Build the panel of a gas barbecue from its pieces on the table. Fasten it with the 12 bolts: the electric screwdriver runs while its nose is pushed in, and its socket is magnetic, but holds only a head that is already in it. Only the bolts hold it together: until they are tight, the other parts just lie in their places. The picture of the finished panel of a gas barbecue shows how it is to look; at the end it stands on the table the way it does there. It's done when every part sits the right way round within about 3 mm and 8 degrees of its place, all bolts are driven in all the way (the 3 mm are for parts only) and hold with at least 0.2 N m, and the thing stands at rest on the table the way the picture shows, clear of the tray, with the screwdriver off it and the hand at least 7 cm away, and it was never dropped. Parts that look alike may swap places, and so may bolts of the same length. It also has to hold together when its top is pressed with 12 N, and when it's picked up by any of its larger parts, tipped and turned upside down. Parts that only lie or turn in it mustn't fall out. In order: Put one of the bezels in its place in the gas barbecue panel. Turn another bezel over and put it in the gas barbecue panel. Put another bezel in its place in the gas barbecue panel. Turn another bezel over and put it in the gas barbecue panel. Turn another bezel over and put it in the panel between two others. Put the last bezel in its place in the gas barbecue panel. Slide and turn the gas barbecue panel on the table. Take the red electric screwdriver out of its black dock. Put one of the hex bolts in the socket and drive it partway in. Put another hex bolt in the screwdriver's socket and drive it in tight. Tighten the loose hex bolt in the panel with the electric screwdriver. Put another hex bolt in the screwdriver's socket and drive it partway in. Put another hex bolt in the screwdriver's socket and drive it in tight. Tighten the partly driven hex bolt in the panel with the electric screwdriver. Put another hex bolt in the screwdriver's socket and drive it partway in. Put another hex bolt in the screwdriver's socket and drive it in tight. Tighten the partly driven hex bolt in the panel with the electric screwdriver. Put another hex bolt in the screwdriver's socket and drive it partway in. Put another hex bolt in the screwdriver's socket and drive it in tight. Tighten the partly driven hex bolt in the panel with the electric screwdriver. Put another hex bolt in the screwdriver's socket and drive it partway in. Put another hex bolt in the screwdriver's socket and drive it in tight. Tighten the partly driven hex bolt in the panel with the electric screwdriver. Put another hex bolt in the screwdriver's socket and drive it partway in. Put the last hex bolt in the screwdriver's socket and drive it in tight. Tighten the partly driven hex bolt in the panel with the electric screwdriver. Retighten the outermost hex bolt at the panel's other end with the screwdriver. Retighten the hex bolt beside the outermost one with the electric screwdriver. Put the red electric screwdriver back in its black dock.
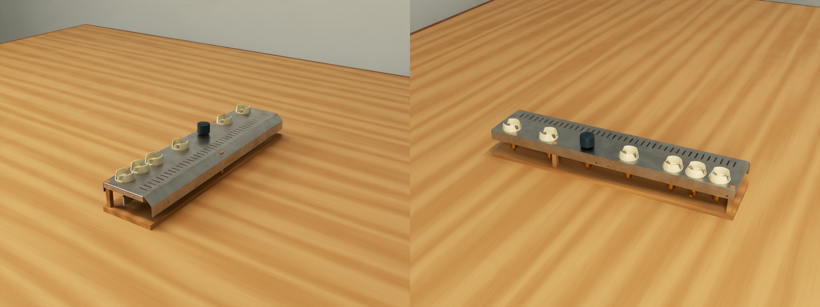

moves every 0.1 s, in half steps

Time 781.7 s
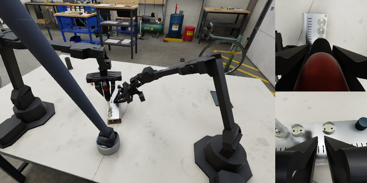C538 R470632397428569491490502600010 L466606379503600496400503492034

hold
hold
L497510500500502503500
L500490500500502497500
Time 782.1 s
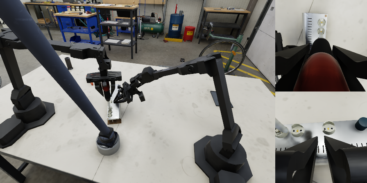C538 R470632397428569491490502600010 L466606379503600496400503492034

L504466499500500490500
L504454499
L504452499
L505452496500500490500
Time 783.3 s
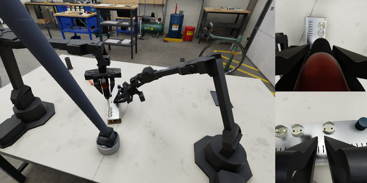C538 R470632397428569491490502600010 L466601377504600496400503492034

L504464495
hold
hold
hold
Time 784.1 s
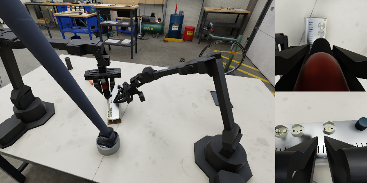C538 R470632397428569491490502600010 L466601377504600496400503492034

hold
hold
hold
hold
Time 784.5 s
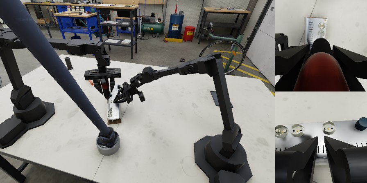C538 R470632397428569491490502600010 L466601377504600496400503492034

hold
hold
hold
hold
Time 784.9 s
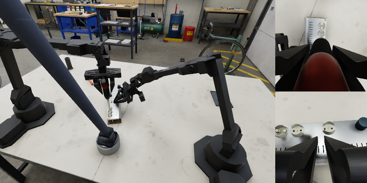C538 R470632397428569491490502600010 L466600377504600496400503492034

hold
hold
hold
hold
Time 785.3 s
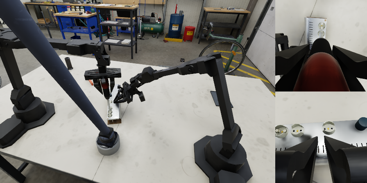C538 R470632397428569491490502600010 L466600377504600496400503492034

hold
hold
hold
hold
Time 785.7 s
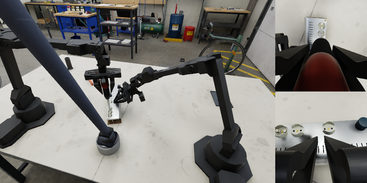C538 R470632397428569491490502600010 L466600377504600496400503492034

hold
hold
hold
hold
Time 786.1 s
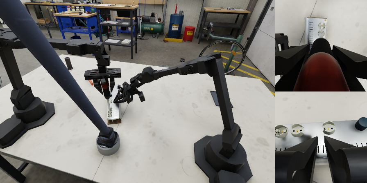C538 R470632397428569491490502600010 L466600377504600496400504492034

hold
hold
R512536489499496491500
hold
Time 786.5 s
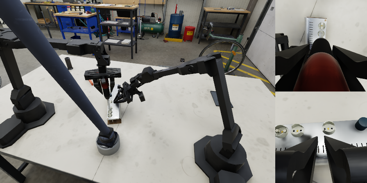C538 R470632397428569491490502600010 L466600376504600496400504492034

hold
hold
hold
hold
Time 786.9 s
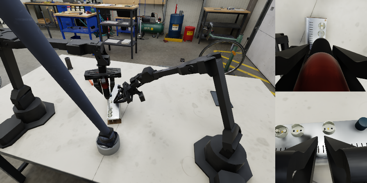C538 R470632397428569491490502600010 L466600376504600496400504492034

hold
hold
hold
hold
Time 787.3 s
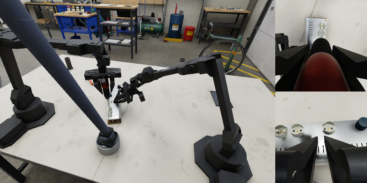C538 R470632397428569491490502600010 L466600376504600496400504492034

hold
hold
hold
hold
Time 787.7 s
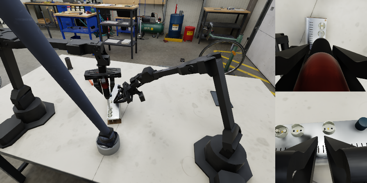C538 R470632397428569491490502600010 L466600376504600496400504492034

hold
hold
hold
hold
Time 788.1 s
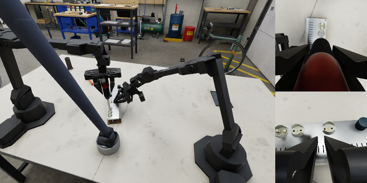C538 R470632397428569491490502600010 L466600376504600496400504492034

hold
hold
hold
hold
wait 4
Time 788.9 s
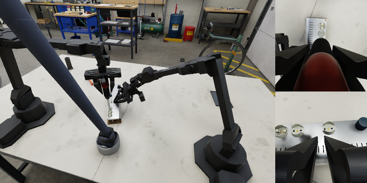C538 R470632397428569491490502600010 L466600376504600496400504492034

hold
hold
hold
hold
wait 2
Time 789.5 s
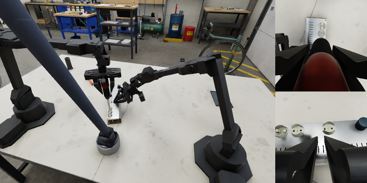C538 R470632397428569491490502600010 L466600376504600496400504492034

hold
hold
hold
hold
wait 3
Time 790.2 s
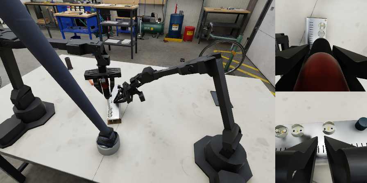C538 R470632397428569491490502600010 L466600376504600496400504492034

hold
hold
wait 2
L502472496499500491500
L500482497500500493500
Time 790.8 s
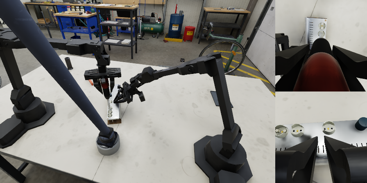C538 R470632397428569491490502600010 L466600376504600496400504492034

L499492496
L498494497501500494500
hold
L500482497
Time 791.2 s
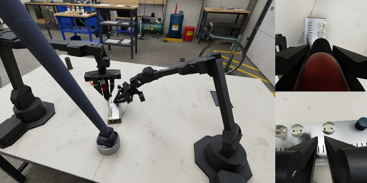C538 R470632397428569491490502600010 L466602376504600496400504492034

hold
hold
hold
hold
hold
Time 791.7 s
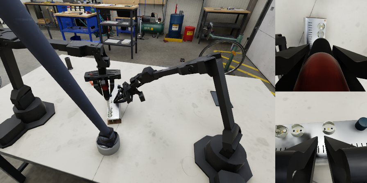C538 R470632397428569491490502600010 L466602376504600496400504492034

hold
hold
hold
hold
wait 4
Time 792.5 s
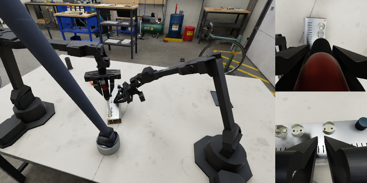C538 R470632397428569491490502600010 L466602376504600496400503492034

hold
hold
hold
hold
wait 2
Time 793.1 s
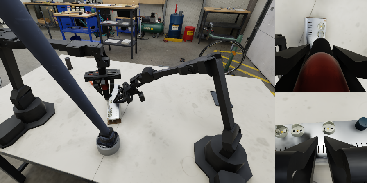C538 R470632397428569491490502600010 L466602376504600496400503492034

hold
hold
hold
hold
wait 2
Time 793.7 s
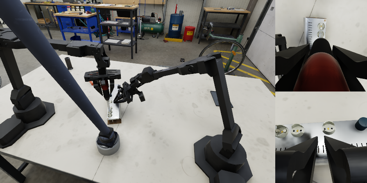C538 R470632397428569491490502600010 L466602376504600496400503492034

L502480499
L502484499
L503490500
L503490500
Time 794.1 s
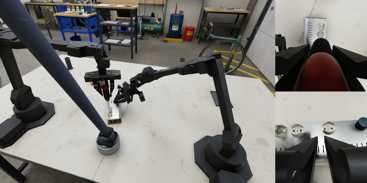C538 R470632397428569491490502600010 L466603376504600496400504492034

L503488500
hold
hold
hold
hold
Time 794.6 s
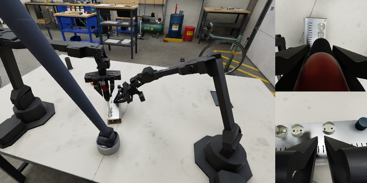C538 R470632397428569491490502600010 L466603376504600496400504492034

hold
hold
hold
hold
hold
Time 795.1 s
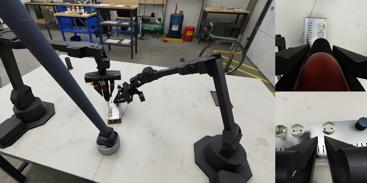C538 R470632397428569491490502600010 L466603376504600496400504492034

hold
hold
hold
hold
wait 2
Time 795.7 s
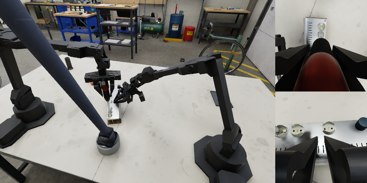C538 R470632397428569491490502600010 L466603376504600496400504492034

hold
hold
hold
hold
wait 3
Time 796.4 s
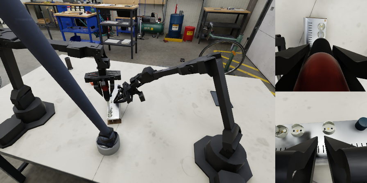C538 R470632397428569491490502600010 L466603376504600496400504492034

hold
hold
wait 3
L503484500
L501486502
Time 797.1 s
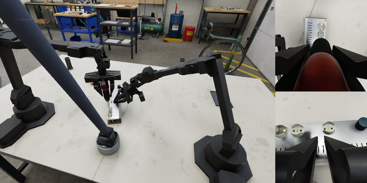C538 R470632397428569491490502600010 L466603376504600496400504492034

L501488502
hold
hold
hold
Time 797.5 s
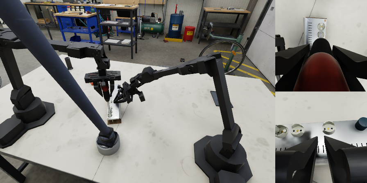C538 R470632397428569491490502600010 L466604376504600496400504492034

hold
hold
hold
hold
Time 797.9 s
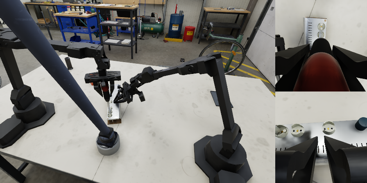C538 R470632397428569491490502600010 L466604376504600496400504491034

hold
hold
hold
hold
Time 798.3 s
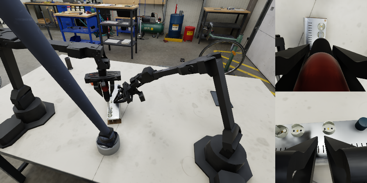C538 R470632397428569491490502600010 L466604376504600496400504491034

hold
hold
hold
hold
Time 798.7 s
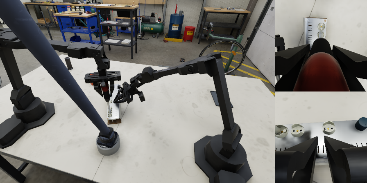C538 R470632397428569491490502600010 L466604376504600496400504491034

hold
hold
hold
hold
hold
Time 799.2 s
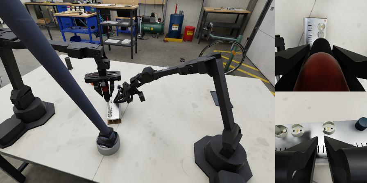C538 R470632397428569491490502600010 L466604376504600496400504491034

hold
hold
hold
hold
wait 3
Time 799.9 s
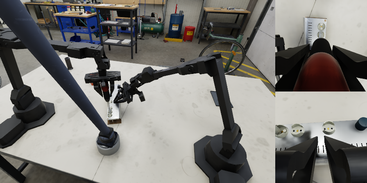C538 R470632397428569491490502600010 L466604376504600496400504491034

hold
L503488500500500497500
L503496500
L501506502501500502500
L498512501501500504500
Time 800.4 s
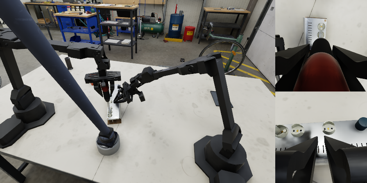C538 R470632397428569491490502600010 L466604376504600496400504492034

L498514501
L497512502
hold
hold
